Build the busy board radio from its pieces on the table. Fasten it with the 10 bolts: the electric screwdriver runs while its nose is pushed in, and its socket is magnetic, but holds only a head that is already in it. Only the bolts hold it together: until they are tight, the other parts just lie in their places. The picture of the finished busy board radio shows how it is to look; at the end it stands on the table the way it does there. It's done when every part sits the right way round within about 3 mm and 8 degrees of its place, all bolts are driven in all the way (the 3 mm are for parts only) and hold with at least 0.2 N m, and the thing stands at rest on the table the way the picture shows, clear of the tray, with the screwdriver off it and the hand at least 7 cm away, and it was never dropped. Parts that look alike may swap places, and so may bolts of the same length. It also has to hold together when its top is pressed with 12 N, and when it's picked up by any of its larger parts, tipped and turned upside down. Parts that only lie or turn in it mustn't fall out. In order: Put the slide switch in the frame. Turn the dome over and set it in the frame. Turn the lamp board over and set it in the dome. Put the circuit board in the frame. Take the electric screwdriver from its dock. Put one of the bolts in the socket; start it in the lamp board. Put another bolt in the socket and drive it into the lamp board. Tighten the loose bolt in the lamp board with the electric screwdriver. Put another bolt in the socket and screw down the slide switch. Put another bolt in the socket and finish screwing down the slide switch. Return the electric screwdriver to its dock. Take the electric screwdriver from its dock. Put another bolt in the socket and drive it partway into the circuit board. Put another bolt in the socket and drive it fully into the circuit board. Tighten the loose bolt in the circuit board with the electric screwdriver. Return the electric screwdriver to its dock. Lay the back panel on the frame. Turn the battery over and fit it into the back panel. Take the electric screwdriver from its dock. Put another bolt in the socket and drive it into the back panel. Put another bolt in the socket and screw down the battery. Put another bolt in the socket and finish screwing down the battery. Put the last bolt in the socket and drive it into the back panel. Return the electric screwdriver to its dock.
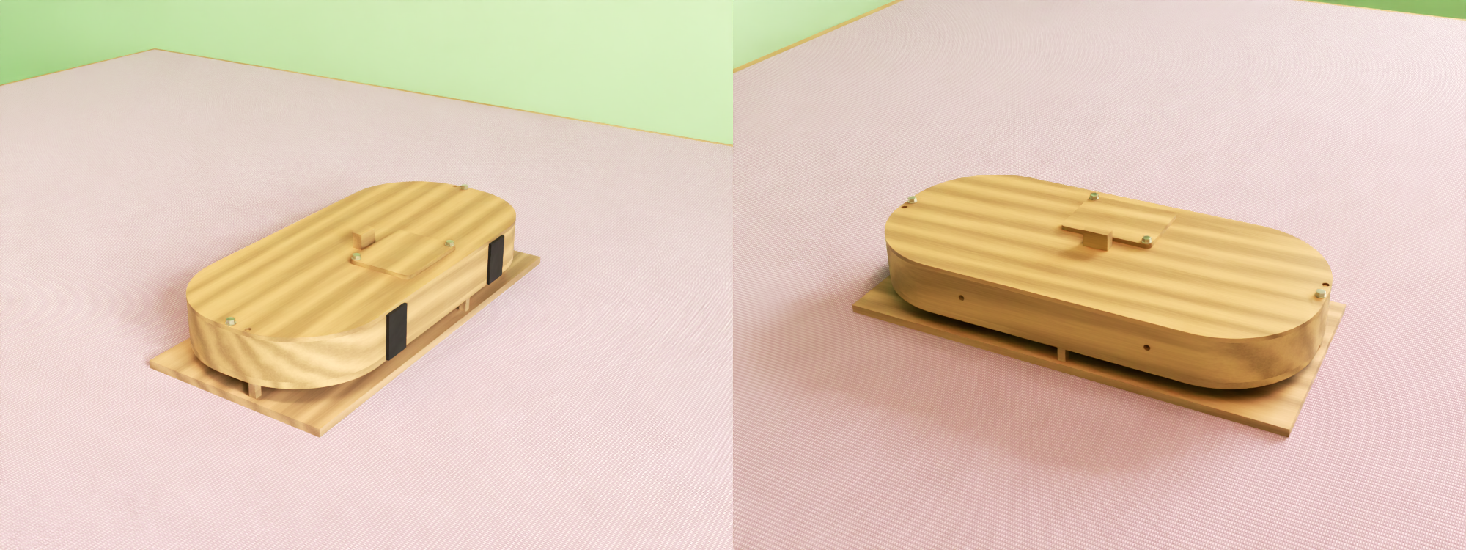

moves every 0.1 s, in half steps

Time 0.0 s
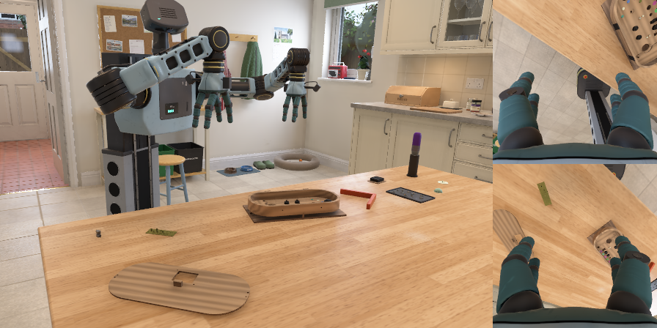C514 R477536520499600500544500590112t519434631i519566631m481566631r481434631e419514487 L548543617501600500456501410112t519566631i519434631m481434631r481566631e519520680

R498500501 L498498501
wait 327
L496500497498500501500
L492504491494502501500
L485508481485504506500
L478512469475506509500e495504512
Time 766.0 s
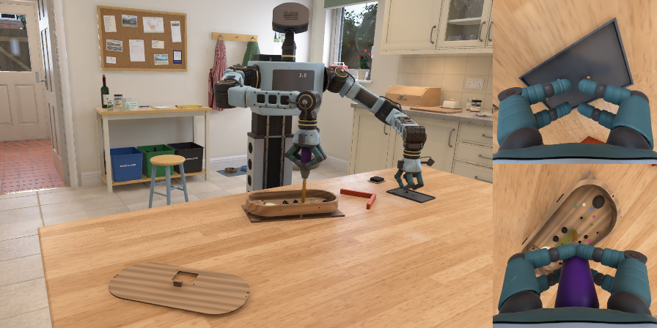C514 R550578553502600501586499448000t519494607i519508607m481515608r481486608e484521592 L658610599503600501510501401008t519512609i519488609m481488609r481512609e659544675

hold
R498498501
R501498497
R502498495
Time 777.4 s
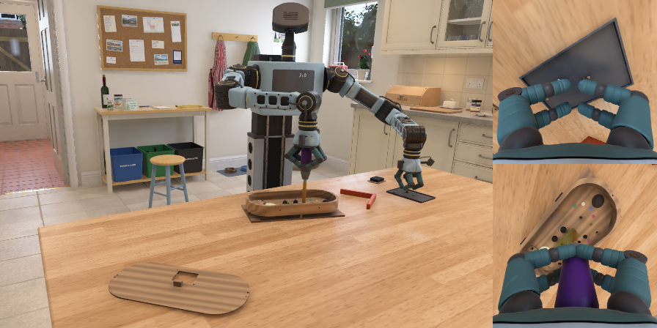C514 R551579553502600501586499448000t519495607i519508607m481515608r481486608e485522592 L658610600503600501510501401008t519512609i519488609m481488609r481512609e659544675

hold
hold
hold
hold
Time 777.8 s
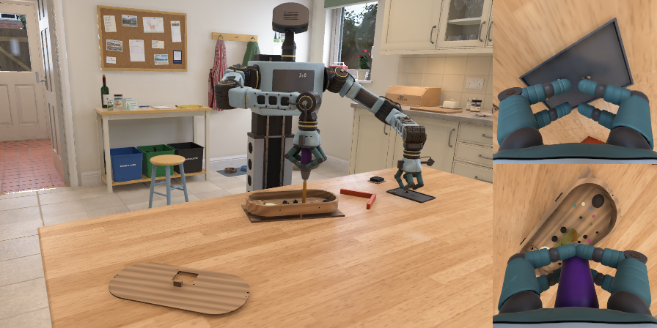C514 R551579553502600501586499448000t519495607i519508607m481515608r481486608e485522592 L658610600503600501510501401008t519512609i519488609m481488609r481512609e659544675

hold
hold
hold
hold
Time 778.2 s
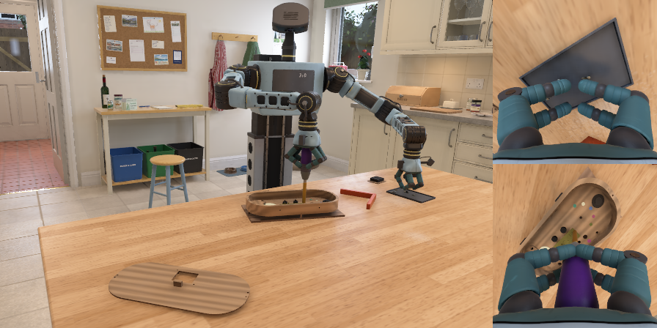C514 R551579553502600501586499448000t519495607i519508607m481515608r481486608e485522592 L658610600503600501510501401008t519512609i519488609m481488609r481512609e659544675

hold
hold
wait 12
R497502502
R497498502
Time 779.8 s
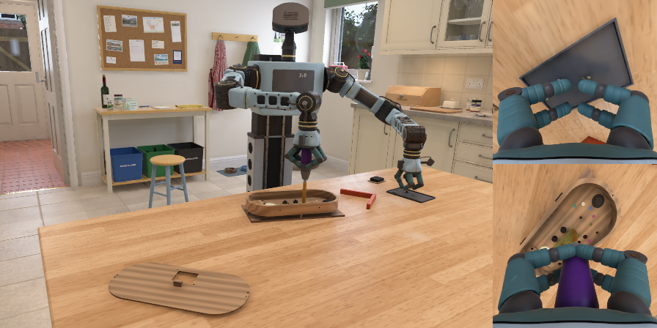C514 R551579553502600501586499448000t519495607i519508607m481515608r481486608e484522592 L658610600503600501510501401008t519512609i519488609m481488609r481512609e659544675

R487498501501500490500
R471500498501500474500e440506511
R455504498501500461500
R446506498501500453500
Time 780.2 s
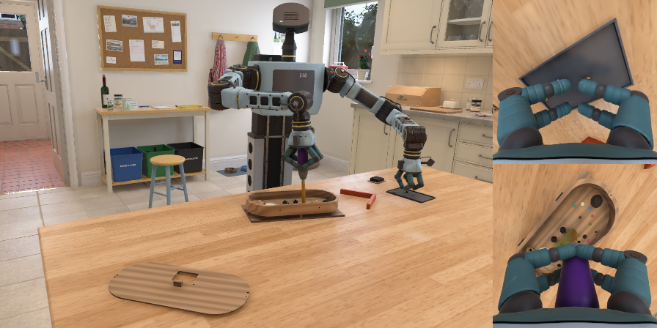C514 R547579552513599501585489448000t519495607i519508607m481515608r481486608e476523593 L658610600503600501510501401008t519512609i519488609m481488609r481512609e659544675

R444510499502500451500i500488489
R446514498502500451500
R449516499502500451500
R452520500503500452500t500507494
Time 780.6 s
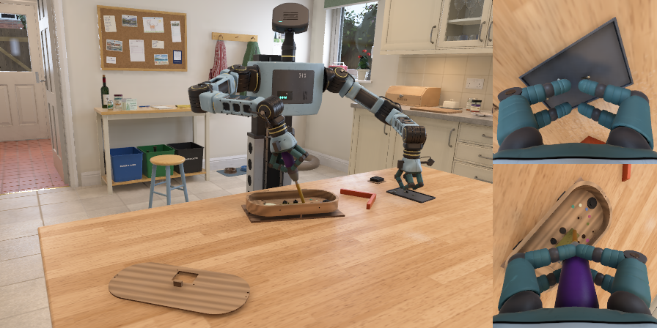C514 R540580552538593502580469448000t519495606i519507606m481515608r481486608e459527601 L658610599503600501510501401008t519512609i519488609m481488609r481512609e659544675

R461516499502502462500
R474506499
R484496500
R492488502499500498500
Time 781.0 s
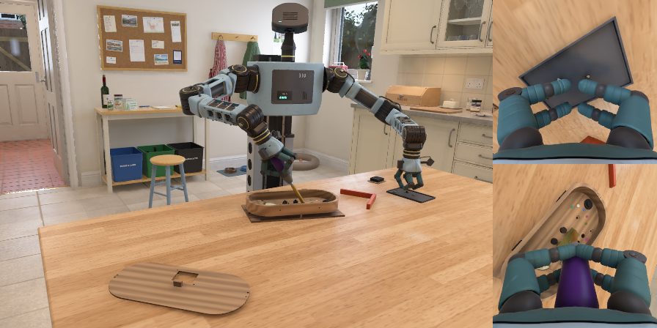C514 R534582552556583503571454447000t519495606i519507606m481515608r481486608e452528606 L658610599503600501510501401008t519512609i519488609m481488609r481512609e659544675

R493488504
hold
hold
hold
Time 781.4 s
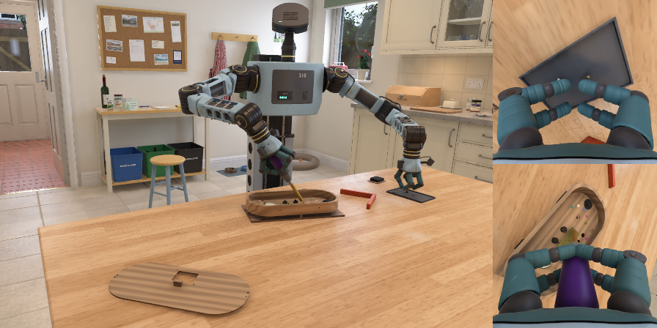C514 R533581552556583503571454448000t519495606i519507606m481515608r481486608e451528606 L658610599503600501510501401008t519512609i519488609m481488609r481512609e659544675

R501496502
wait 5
R501494502499500503500
R504488503498500505500
R514476504500500516500
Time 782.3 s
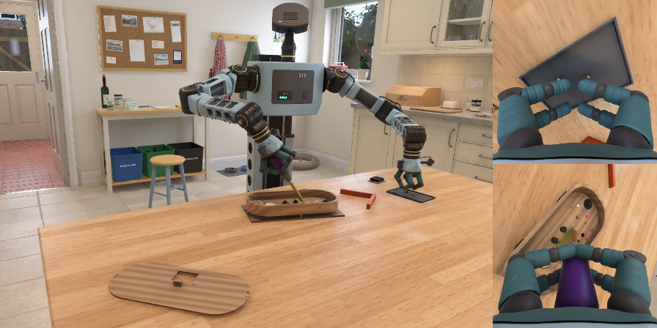C514 R534581552555584503572454448000t519495606i519507606m481515608r481486608e452528606 L658610599503600501510501401008t519512609i519488609m481488609r481512609e659544675

R528466505499500526500
R545456507498500542500e567472451
R559450506498500554500i500489490
R572448510498500561500
